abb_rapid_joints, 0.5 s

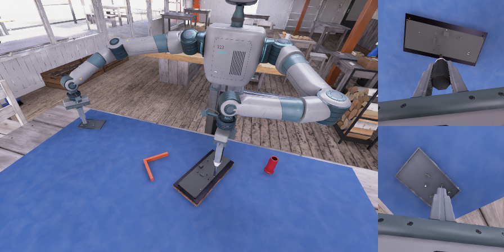R joints 54 80 -82 56 -79 64 -78, 421 -822 29, 0 0 -100, 78 -62 -1, 0. L joints 81 23 -87 102 -99 91 -15, 576 49 167, 1 0 -100, -100 6 -1, 32. Torso joints 737. Base. Camera 1121 57 726, -77 -20 -61, -29 96 4
T_ROB_R: MoveAbsJ [54.2,79.7,-81.9,56.2,-79.3,64.1,-77.9], vmax, fine, tool0;
T_ROB_R: g_MoveTo 0.0;
T_ROB_L: MoveAbsJ [80.6,22.7,-87.3,101.7,-99.2,90.7,-14.8], vmax, fine, tool0;
T_ROB_L: g_MoveTo 32.1;
Set_torso [736.8];
Set_base [0.0,0.0,0.0];

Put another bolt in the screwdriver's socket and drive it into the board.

T_ROB_R: MoveAbsJ [54.2,79.8,-81.9,56.3,-79.3,64.1,-77.9], vmax, fine, tool0;
T_ROB_R: g_MoveTo 0.1;
T_ROB_L: MoveAbsJ [80.5,22.7,-87.4,101.4,-99.2,90.5,-15.1], vmax, fine, tool0;
T_ROB_L: g_MoveTo 22.2;
